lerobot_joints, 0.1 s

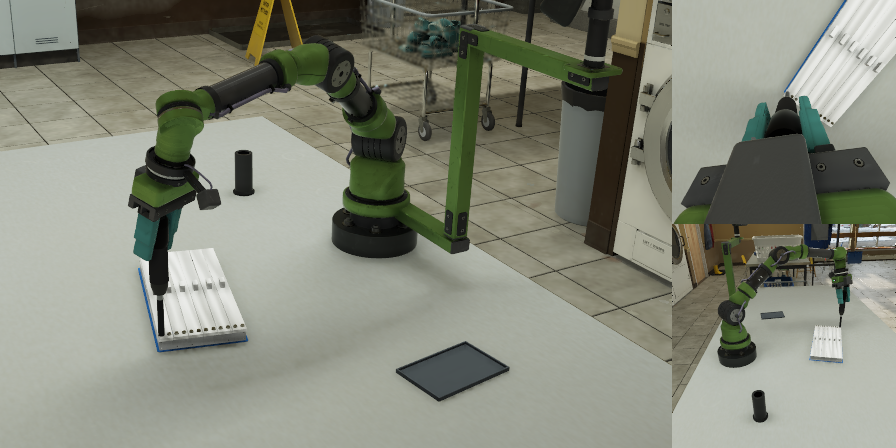R joints -37 47 -22 53 -28 95 53, 523 200 939, 13 -23 -96, -86 -50 0, 36. Camera 950 1445 1538, -47 -79 -40, -87 50 3
{"j1.pos": -36.8, "j2.pos": 47.4, "j3.pos": -21.6, "j4.pos": 53.1, "j5.pos": -28.1, "j6.pos": 94.8, "j7.pos": 53.2, "grip.pos": 38}

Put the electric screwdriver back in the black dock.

{"j1.pos": -36.8, "j2.pos": 47.6, "j3.pos": -21.5, "j4.pos": 53.6, "j5.pos": -27.8, "j6.pos": 94.3, "j7.pos": 53.5, "grip.pos": 0}
